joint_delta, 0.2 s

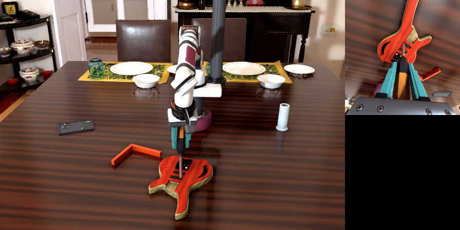R joints 2 54 54 -40 111 133, 457 -32 912, -33 -5 -94, 18 -98 0, 28. Camera 1430 4 1467, -90 -6 -42, -6 100 -1

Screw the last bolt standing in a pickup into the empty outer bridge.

R500486497488524487489
